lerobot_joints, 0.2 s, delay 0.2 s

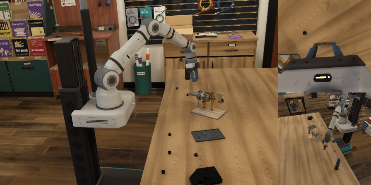R joints -47 49 76 -13 52 79, 539 463 94, 17 -7 -98, 40 92 1, 51. Torso joints 455. Base. Camera 558 -1391 758, -21 90 -38, 98 20 -7
{"j1.pos": -47.3, "j2.pos": 49.3, "j3.pos": 76.2, "j4.pos": -12.9, "j5.pos": 51.6, "j6.pos": 78.8, "grip.pos": 46, "t1.pos": 455.0, "forward.pos": 0.0, "left.pos": 0.0, "turn_left.pos": 0.0}

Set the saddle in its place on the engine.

{"j1.pos": -40.9, "j2.pos": 46.0, "j3.pos": 77.2, "j4.pos": 0.9, "j5.pos": 58.3, "j6.pos": 33.7, "grip.pos": 37, "t1.pos": 455.0, "forward.pos": 0.0, "left.pos": 0.0, "turn_left.pos": 0.0}
